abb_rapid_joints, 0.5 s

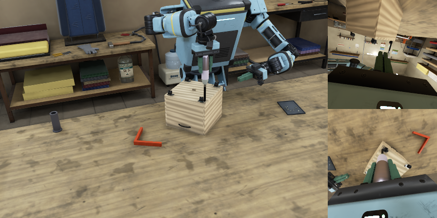R joints 125 37 -92 72 98 -99 34, 592 -279 1091, 1 0 -100, 3 -100 0, 32. L joints 63 28 -55 99 106 -36 123, 494 -43 968, 13 -98 -16, 99 13 0, 2. Torso joints 447. Base. Camera 1840 -810 1622, -85 23 -47, 28 96 -5
T_ROB_R: MoveAbsJ [125.3,37.1,-92.3,71.9,98.1,-98.5,33.7], vmax, fine, tool0;
T_ROB_R: g_MoveTo 32.2;
T_ROB_L: MoveAbsJ [63.0,28.5,-54.9,98.8,106.0,-36.0,123.2], vmax, fine, tool0;
T_ROB_L: g_MoveTo 1.8;
Set_torso [446.7];
Set_base [0.0,0.0,0.0];

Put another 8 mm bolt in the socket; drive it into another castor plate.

T_ROB_R: MoveAbsJ [124.7,37.4,-92.4,72.4,98.0,-98.2,33.9], vmax, fine, tool0;
T_ROB_R: g_MoveTo 0.0;
T_ROB_L: MoveAbsJ [63.1,28.4,-54.9,98.7,106.0,-36.0,123.2], vmax, fine, tool0;
T_ROB_L: g_MoveTo 0.0;
Set_base [0.0,-0.1,0.0];
